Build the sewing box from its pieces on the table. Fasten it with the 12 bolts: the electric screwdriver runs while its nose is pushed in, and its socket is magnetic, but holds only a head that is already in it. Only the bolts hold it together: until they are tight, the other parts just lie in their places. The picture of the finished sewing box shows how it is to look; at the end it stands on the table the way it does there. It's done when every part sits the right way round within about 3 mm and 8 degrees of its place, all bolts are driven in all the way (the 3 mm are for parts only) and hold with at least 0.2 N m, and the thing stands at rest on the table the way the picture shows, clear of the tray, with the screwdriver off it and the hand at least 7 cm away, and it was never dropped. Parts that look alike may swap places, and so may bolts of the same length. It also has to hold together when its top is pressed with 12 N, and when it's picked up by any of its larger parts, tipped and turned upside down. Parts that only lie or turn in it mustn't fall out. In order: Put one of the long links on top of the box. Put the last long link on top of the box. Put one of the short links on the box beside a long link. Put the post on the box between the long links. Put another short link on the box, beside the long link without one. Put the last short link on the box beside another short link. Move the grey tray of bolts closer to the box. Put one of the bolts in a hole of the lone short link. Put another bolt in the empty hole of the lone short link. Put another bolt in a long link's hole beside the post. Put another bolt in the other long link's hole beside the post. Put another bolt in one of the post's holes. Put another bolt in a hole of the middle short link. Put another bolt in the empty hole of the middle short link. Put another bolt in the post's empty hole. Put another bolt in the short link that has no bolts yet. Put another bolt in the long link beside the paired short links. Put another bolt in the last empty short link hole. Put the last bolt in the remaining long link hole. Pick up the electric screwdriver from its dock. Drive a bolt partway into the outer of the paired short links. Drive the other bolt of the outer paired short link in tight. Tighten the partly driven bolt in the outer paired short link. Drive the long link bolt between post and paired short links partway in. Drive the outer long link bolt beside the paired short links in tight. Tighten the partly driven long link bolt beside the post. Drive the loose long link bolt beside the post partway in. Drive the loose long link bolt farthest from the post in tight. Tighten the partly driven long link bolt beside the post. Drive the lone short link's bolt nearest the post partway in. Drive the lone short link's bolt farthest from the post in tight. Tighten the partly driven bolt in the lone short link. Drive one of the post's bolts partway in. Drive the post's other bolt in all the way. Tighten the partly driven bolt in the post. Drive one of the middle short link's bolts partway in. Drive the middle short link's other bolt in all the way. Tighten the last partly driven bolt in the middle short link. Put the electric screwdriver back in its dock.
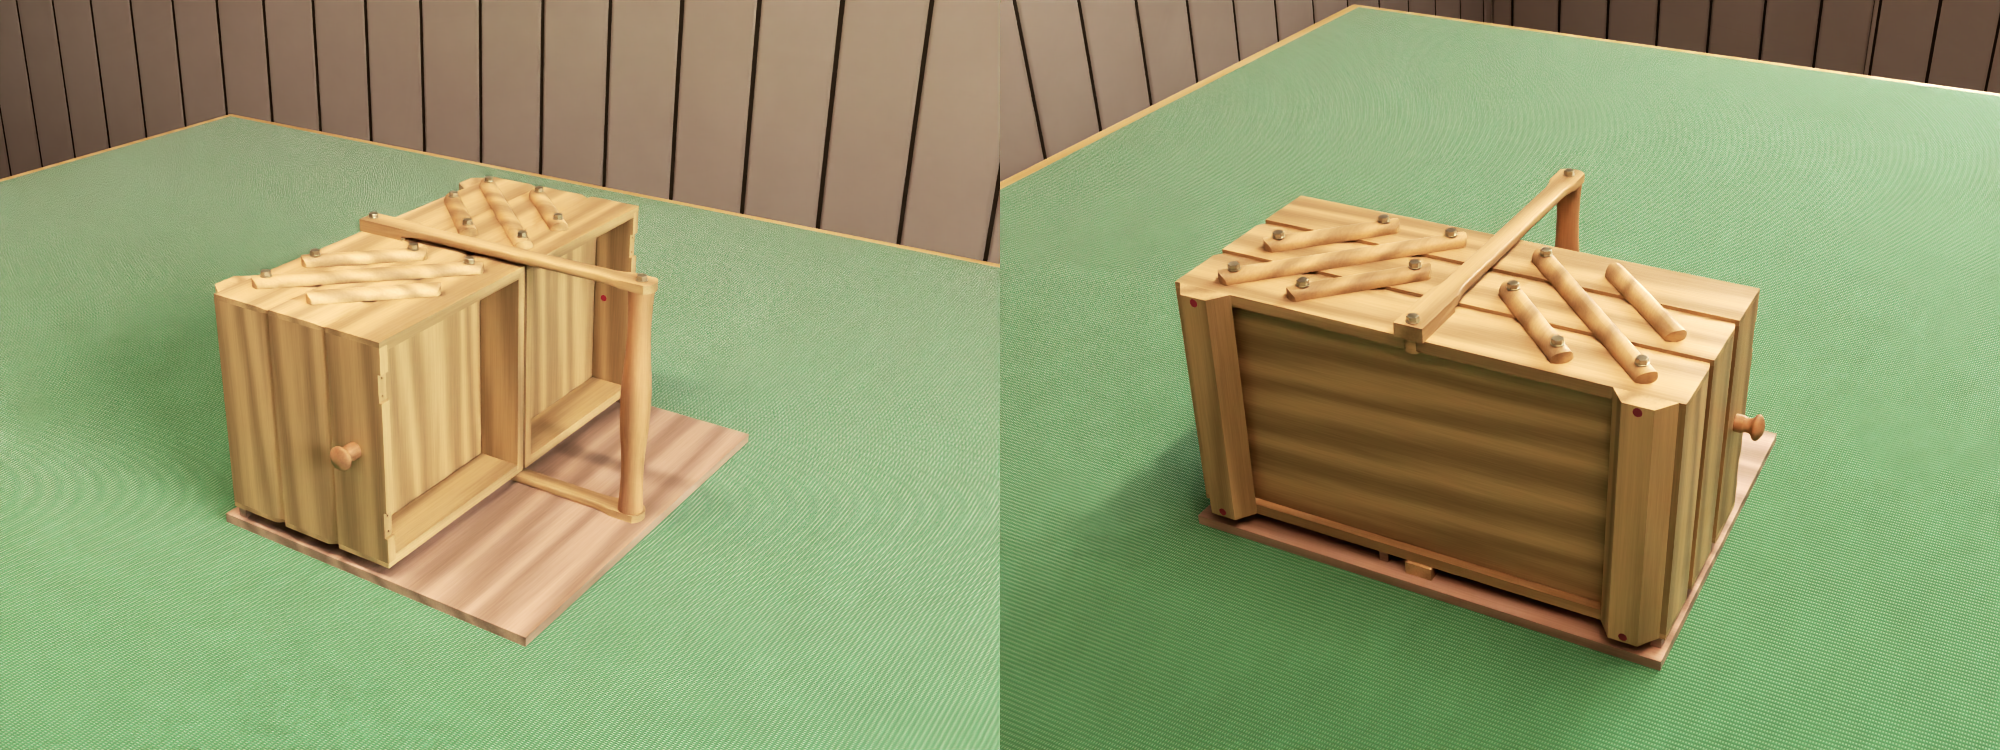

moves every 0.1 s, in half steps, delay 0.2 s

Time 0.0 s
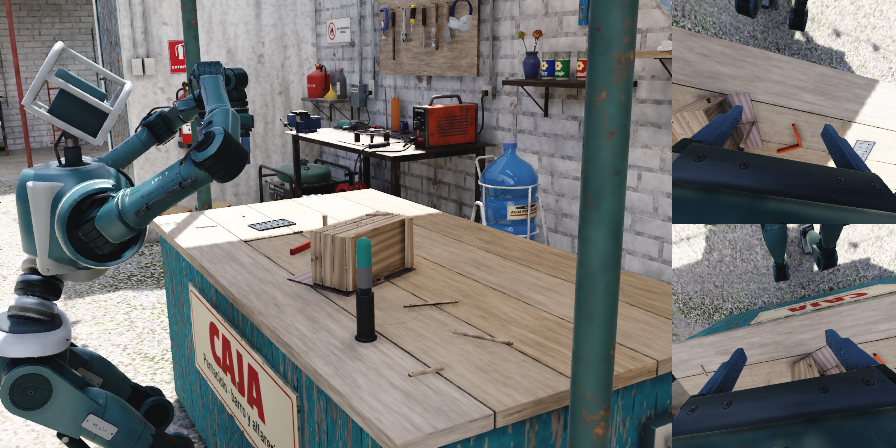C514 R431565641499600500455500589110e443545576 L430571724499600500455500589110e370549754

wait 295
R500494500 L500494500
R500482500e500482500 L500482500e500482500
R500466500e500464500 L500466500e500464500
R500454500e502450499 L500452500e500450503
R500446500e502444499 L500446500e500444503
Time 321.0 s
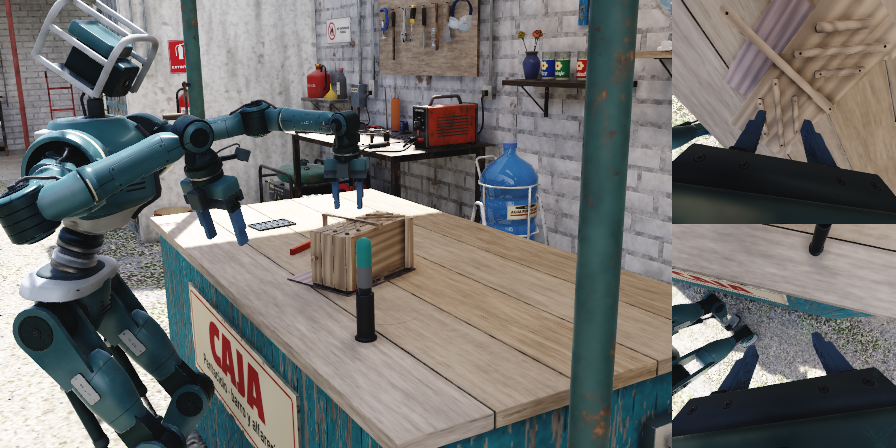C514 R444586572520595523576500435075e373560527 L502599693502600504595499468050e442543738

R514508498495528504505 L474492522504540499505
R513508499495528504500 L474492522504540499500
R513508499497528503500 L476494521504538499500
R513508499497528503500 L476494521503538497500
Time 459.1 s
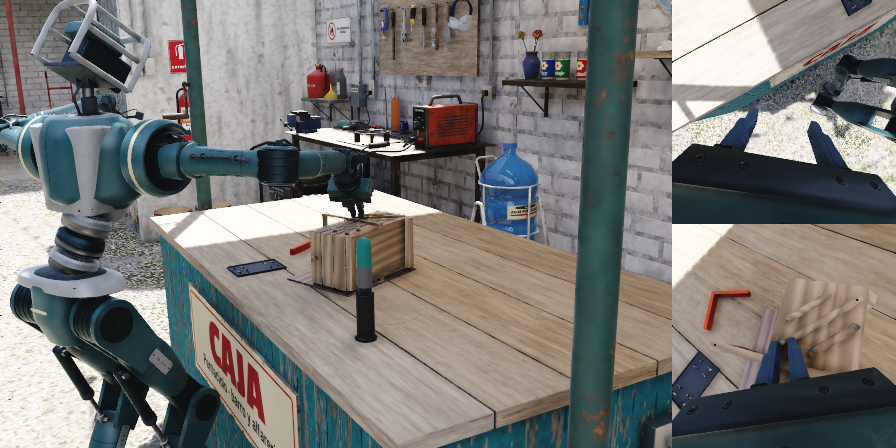C514 R508609712519578560596500470012e467557613 L334584799533594491474500403069e252552772

R454464508481486506500
R438466520474482507500
R430474524470478505500e521480545
R429476528469476504500
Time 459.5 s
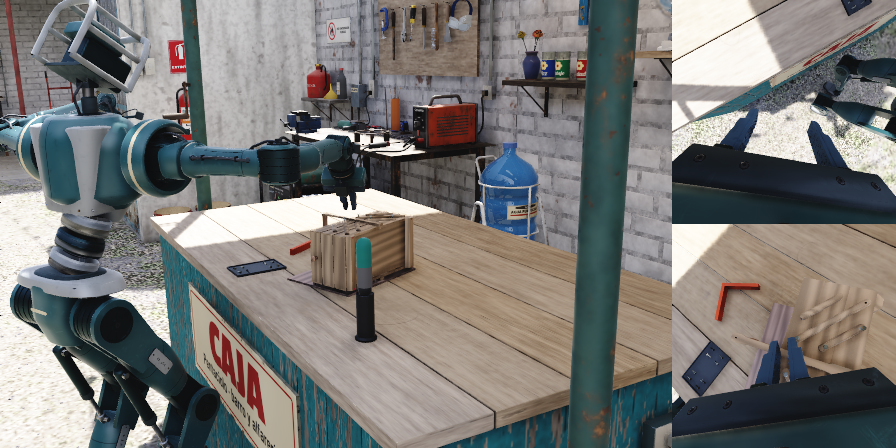C514 R500602713511585552598500479012e468556616 L334584798533594491474500403069e252552772

R427480529469476504500
R427486529469476504500e521476569
R428492531469478501500
R428498531467478499500
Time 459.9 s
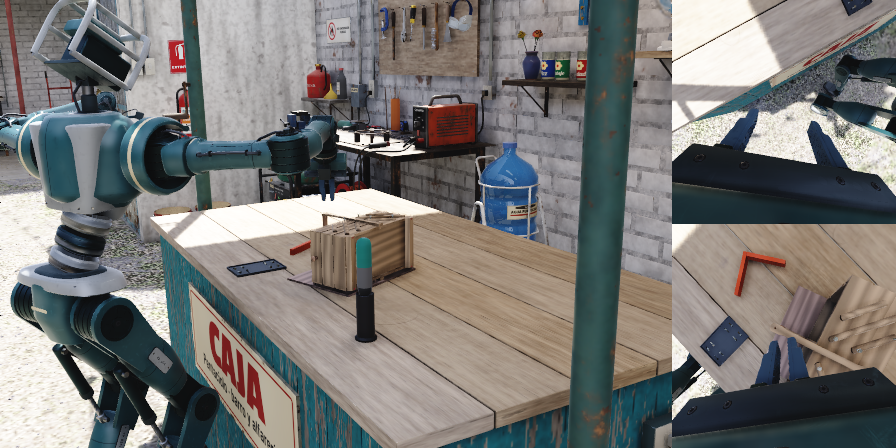C514 R485597719502595532600500496012e473551629 L334584799533594491475500403069e251551772

R429502528467476499500
R432502525469478498500e504476584
R432504525469478495500
R432518525469476495500
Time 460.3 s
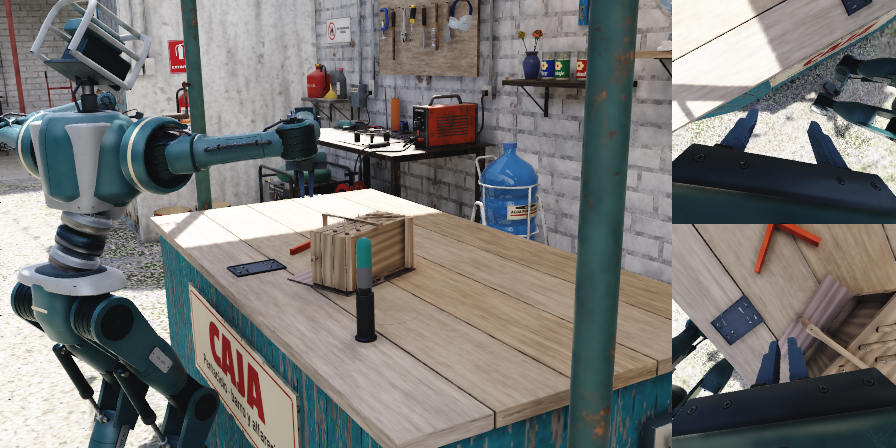C514 R471597724499600510599500513012e475546646 L334584799533594491474500403069e251551772

R433538527471478494500
R440564523473480494500
R446582520478482493500
R452594518479484494500e482524580
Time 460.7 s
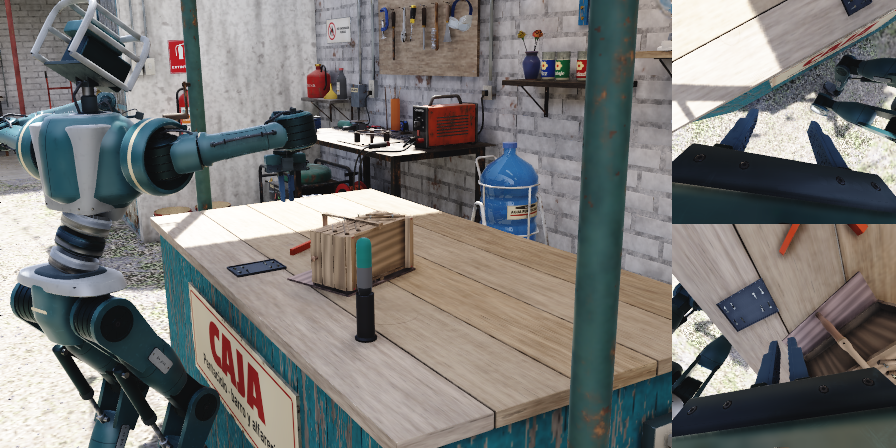C514 R457604730504599489596500528012e474545665 L334584799533594491475500403069e251551772

R454594517481484493500
R455592518482484492500
R455592518482484492500
R463584516485486492500
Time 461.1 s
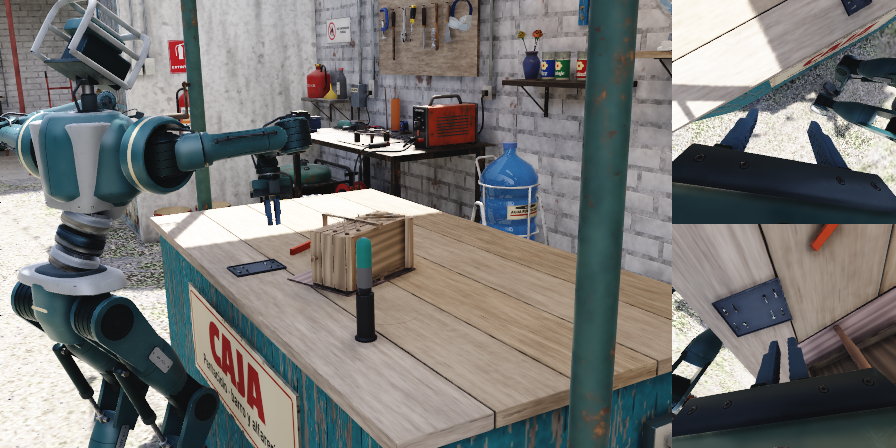C514 R447623733511596475592500540012e469551682 L334584798533594491474500403069e251551772

R474574512489490494500
R487556509495494497500
R495540504
R500520503500500500500
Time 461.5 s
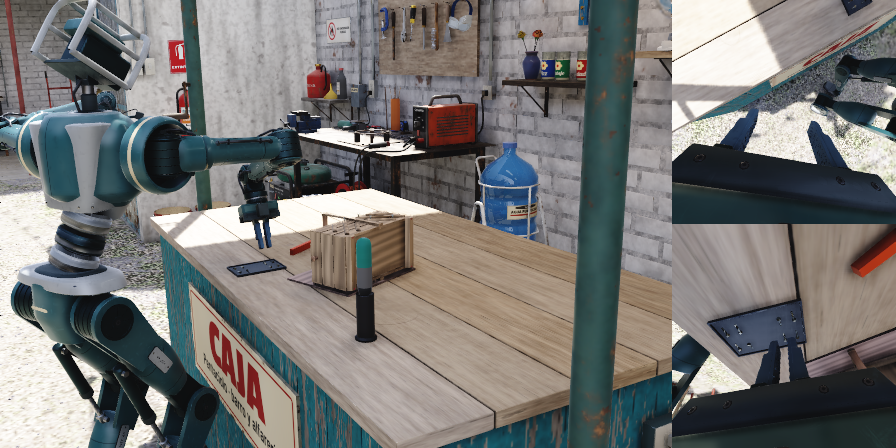C514 R442639736517593467589500546012e463560693 L334584799533594491475500403069e251551772

hold
hold
hold
hold
hold
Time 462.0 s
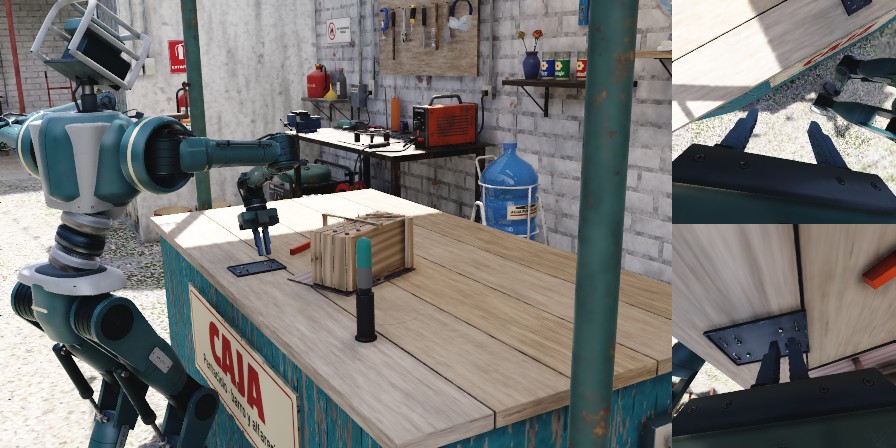C514 R442641737517593467589500546012e462562694 L334584799533594491474500403069e251551772

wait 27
R500502500495500497500
R500504500489500494500
R500508500480500489500
R500510500471500485500
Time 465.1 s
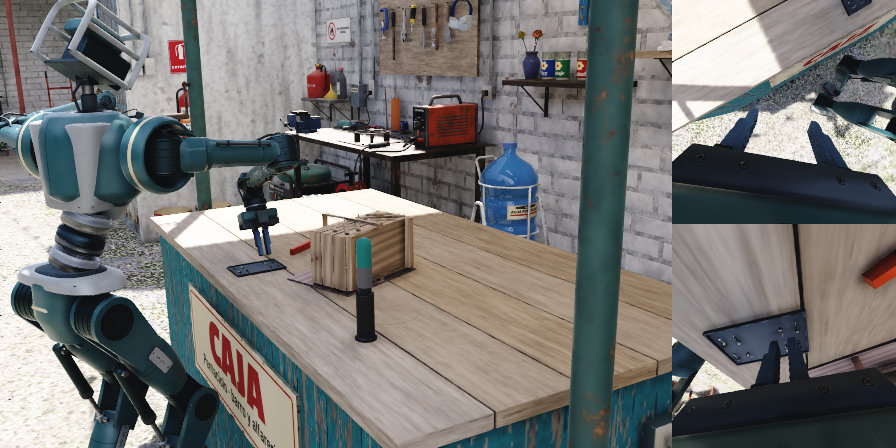C514 R442641737519591464589500546012e460562696 L334584798533594491474500403069e251551772

R497512500469500482500
R497510500470500484500
R500510500475500487500
R501510502484500490500
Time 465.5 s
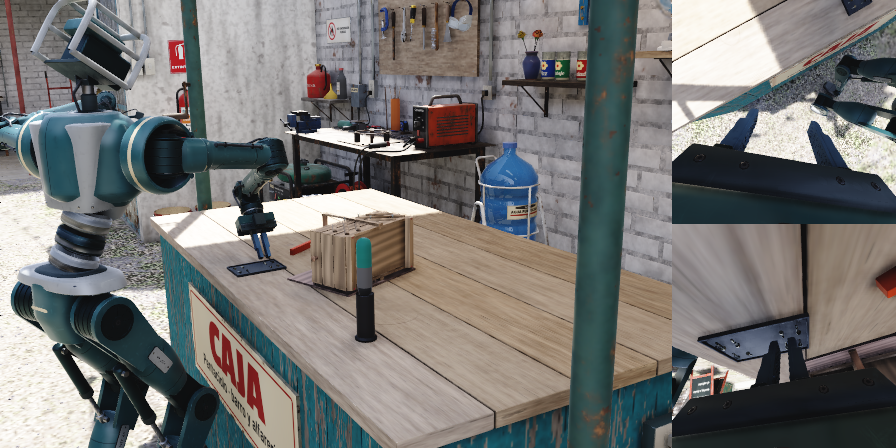C514 R441643737529579445589500546012e450567706 L334584799533594491475500403069e251551772

R500512500
R500512500499498498500
R500508500
hold
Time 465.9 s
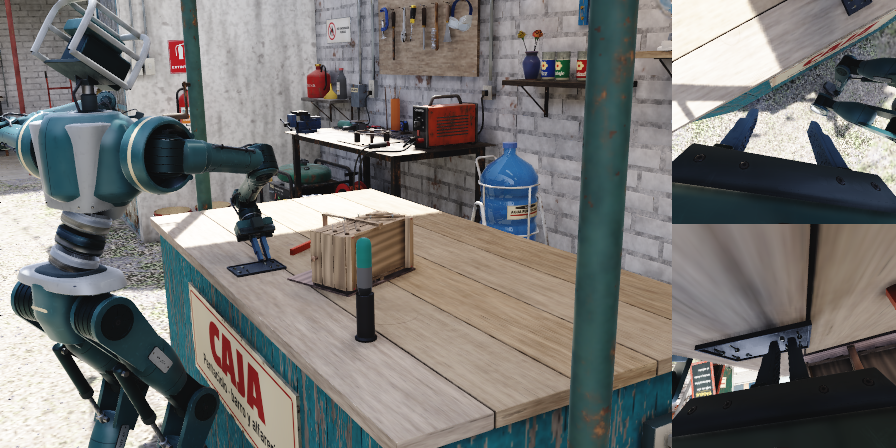C514 R441646737532573440589500547012e446570710 L334584799533594491474500403069e251551772

hold
R500500500500500500488
hold
hold
hold
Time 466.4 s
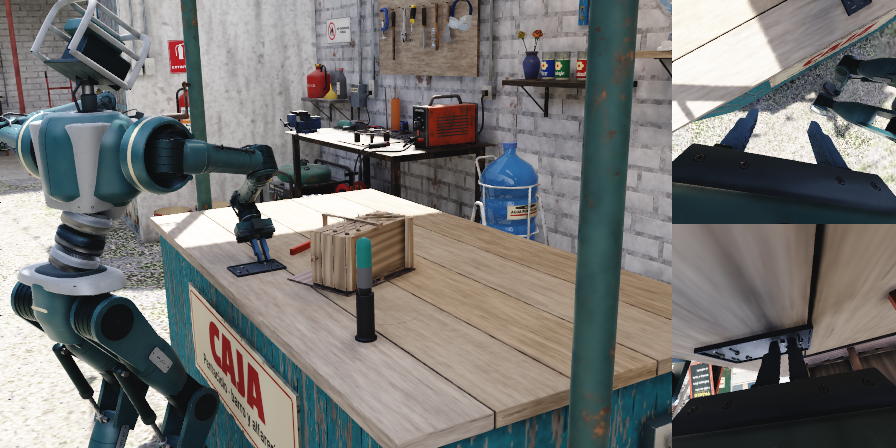C514 R441646737532573440588500547007e445570710 L334584799533594491474500403069e251551772

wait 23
R500496500
R500486500
R504472499504504502500
R510456496510510505500
R516450491515516508500
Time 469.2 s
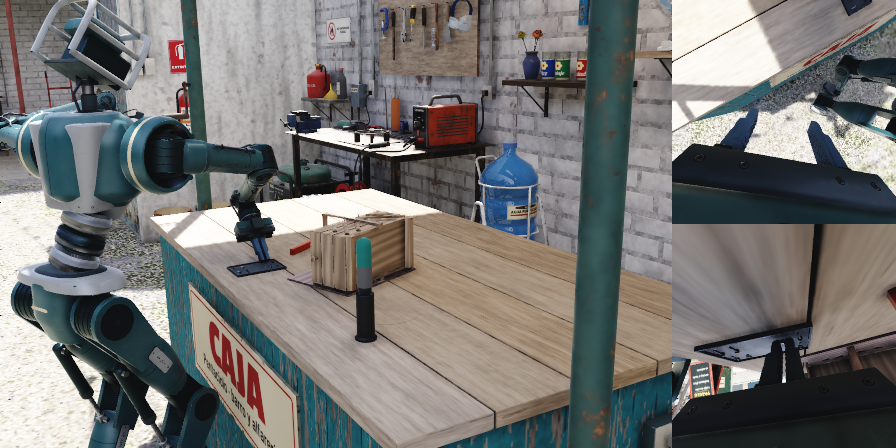C514 R441644737532573440588500547006e447568709 L334584799533594491474500403069e251551772

R519458489522520510500
R521470487525524510500
R522472486526524512500
R524472487526524509500
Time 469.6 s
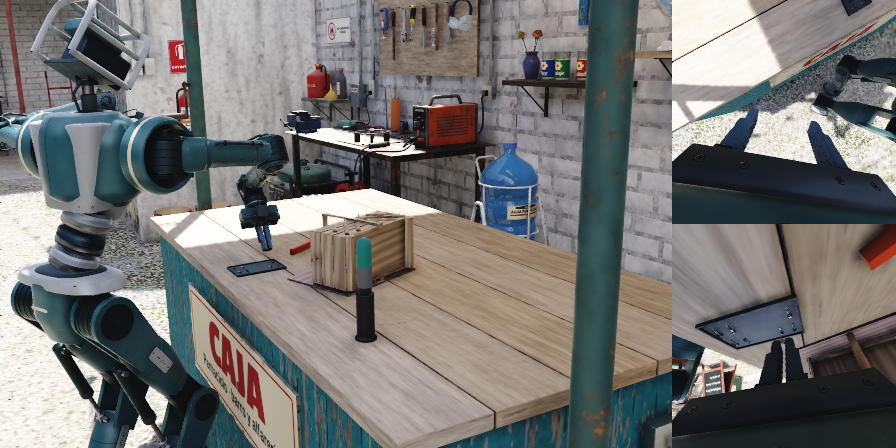C514 R444635735521582447593499536006e458561699 L334584799533594491474500403069e251551772

R525472489528524508500
R525474489528524505500
R526474490528526505500
R525474489528526505500
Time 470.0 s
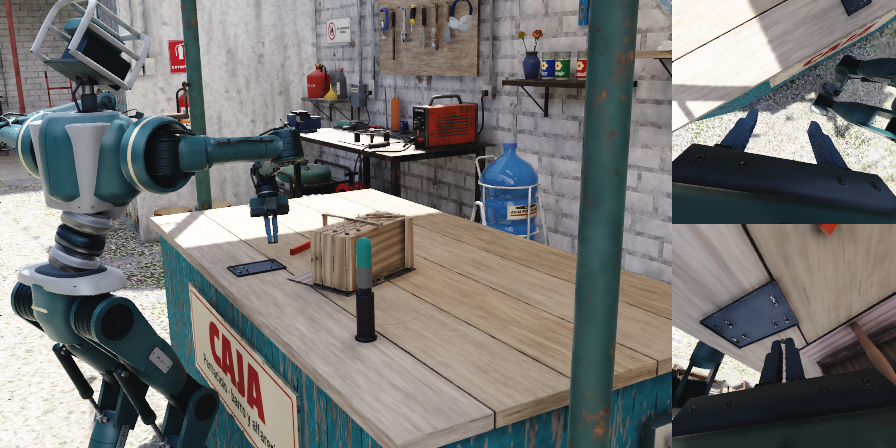C514 R449630733508592462598499519006e468556685 L334584799533594491474500403069e251551772

R528472489528524502500
R528472489528524502500
R529474491527524500500
R530474489528524499500
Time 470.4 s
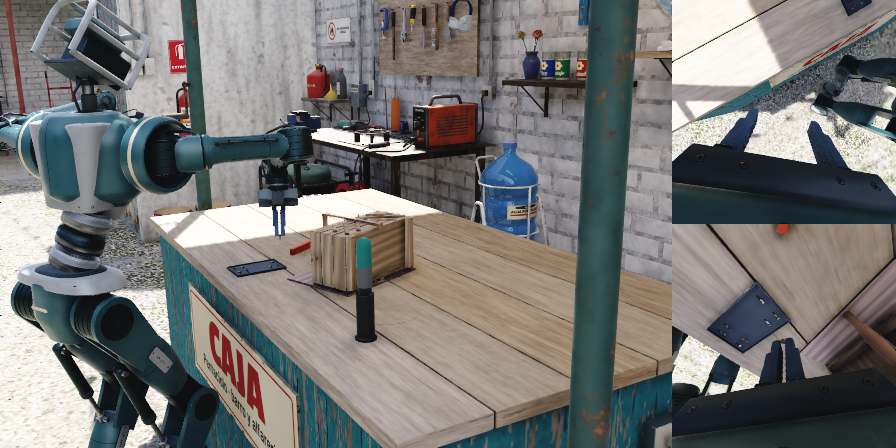C514 R455624730501598481600499501006e474553669 L334584799533594491474500403069e251551772

R532472491529524496500
R530470489529524496500
R532470491527524495500
R530468492527524492500
